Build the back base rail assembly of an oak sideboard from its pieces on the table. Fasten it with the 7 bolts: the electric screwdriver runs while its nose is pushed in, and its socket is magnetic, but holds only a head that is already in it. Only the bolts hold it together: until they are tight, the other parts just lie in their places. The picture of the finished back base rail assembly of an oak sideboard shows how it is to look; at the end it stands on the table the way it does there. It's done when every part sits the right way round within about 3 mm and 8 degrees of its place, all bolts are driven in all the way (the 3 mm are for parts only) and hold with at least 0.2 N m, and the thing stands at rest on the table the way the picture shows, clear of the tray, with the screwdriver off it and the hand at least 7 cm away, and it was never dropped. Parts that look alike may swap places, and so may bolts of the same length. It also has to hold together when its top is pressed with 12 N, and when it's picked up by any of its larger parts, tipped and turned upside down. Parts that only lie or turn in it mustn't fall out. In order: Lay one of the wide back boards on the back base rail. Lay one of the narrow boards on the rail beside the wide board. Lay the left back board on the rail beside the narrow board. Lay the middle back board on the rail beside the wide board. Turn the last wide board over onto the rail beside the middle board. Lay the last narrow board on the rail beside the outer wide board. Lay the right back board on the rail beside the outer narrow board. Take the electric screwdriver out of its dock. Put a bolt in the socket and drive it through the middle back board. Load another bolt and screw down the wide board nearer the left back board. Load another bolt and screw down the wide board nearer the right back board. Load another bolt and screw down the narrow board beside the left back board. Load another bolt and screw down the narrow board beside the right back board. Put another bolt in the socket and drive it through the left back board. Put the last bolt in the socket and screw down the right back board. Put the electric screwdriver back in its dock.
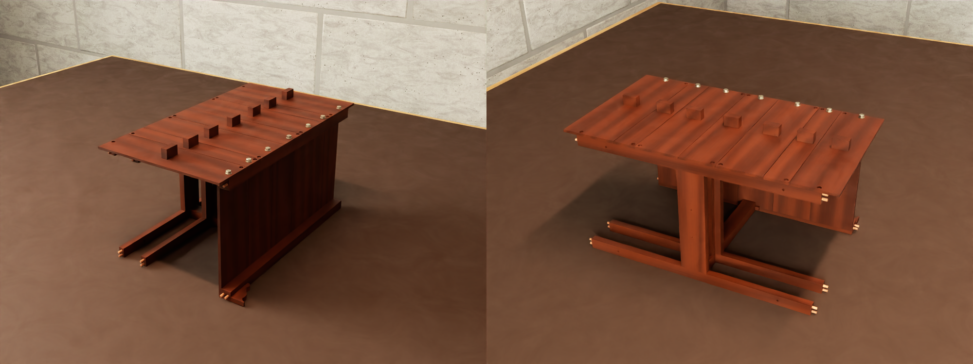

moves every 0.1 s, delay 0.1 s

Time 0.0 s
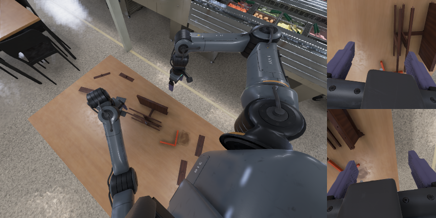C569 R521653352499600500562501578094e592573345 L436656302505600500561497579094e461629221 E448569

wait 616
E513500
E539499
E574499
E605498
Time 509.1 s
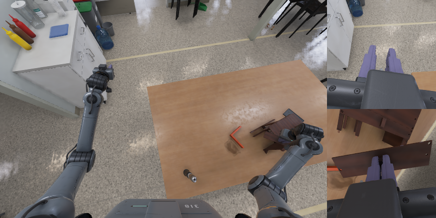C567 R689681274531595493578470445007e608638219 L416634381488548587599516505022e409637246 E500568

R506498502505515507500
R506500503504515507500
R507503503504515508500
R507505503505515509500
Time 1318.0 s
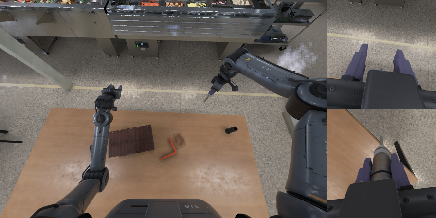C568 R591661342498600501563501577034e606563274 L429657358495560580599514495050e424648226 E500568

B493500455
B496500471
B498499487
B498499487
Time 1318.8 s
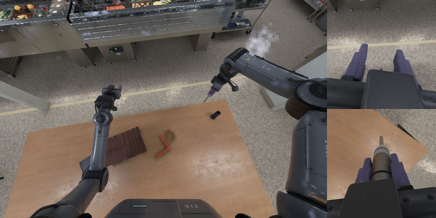C568 R591660341498600501564501577034e607563273 L430656358496560580599514495050e425647226 E500568

B493497447
B494498460
B496499477
hold
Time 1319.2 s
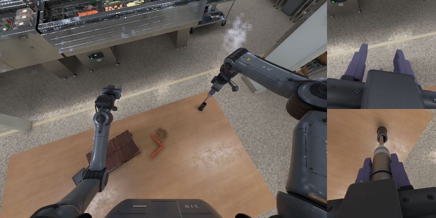C568 R589661342497600501561501579034e605563277 L427657354493560579599514497050e425648221 E500568

hold
hold
hold
hold
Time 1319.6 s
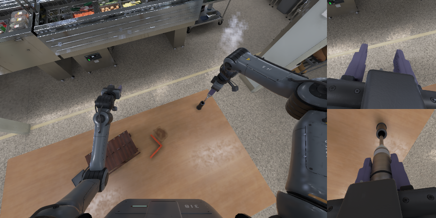C567 R582661348497600501560501580034e598564284 L419657358492560579599514499050e419648224 E500568

hold
hold
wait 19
R500501501
R499503502
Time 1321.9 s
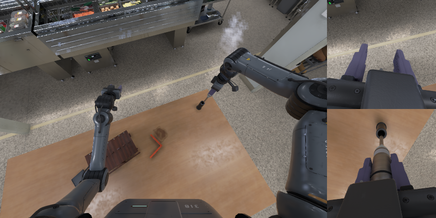C567 R582661348497600501560501580034e598564284 L420657358492560579599514499050e419648224 E500568

R498508502
R498513503
R498520502
R498524502
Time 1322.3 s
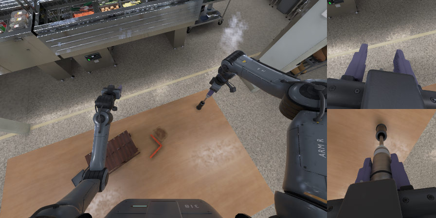C567 R581668349497600500560501580034e595568285 L420657358492560579599514499050e419648224 E500568

R499526502
R500526502
R501527501
R500527500
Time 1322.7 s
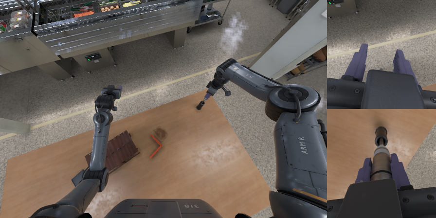C567 R581680349497600500560501580034e591577286 L420657358492560579599514499050e419648224 E500568

R499525500
R499522501
R500518501
R500514501
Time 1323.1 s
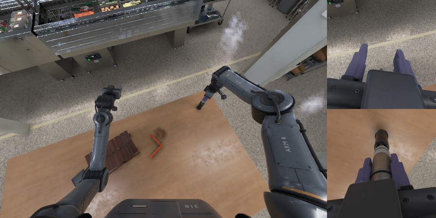C567 R580690349497600500560501580034e586585287 L420657358492560579599514499050e419648224 E500568

R501510500
R500511499
R500513498
R500514497
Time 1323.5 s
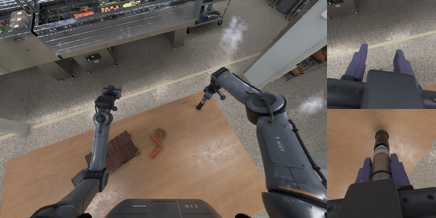C567 R580691350496600499560503580034e584586287 L420657358492560579599514499050e419648224 E500568

hold
hold
hold
hold
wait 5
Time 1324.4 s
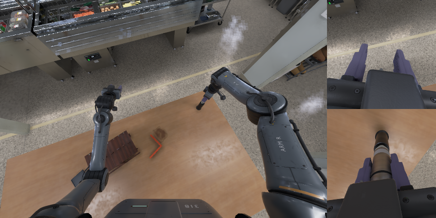C567 R580691349496600500560502580034e584586287 L420657358492560579599514499050e419648224 E500568

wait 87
R500513497
R500510497
R500506497
R500502498
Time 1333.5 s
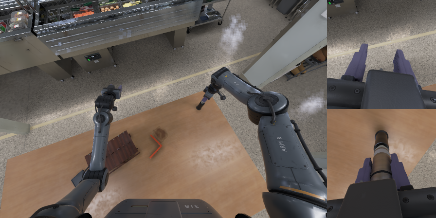C567 R580691349497600500560502580034e585585287 L420657358492560579599514499050e419648224 E500568

R501499498
R501496498
R501495499
hold
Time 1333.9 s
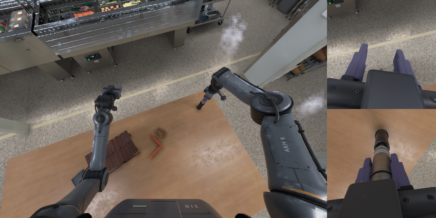C567 R581690349497600501560501580034e587584286 L420657357492560579599514499050e419648224 E500568

hold
hold
hold
hold
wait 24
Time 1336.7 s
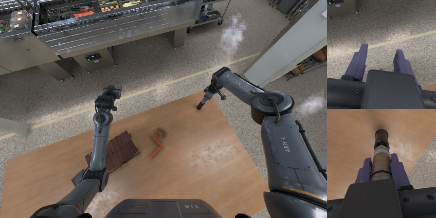C567 R581690349497600501560501580034e587584286 L420657358492560579599514499050e419648224 E500568

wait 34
R501498501
hold
R500500501
R500502500
R500503500500500501500
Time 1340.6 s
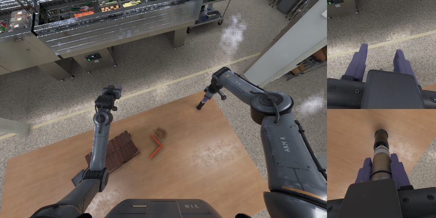C567 R581690349497600500560501580034e587584286 L420657358492560579599514499050e419648224 E500568

R500503500
R500503500
R500503500
R501503500
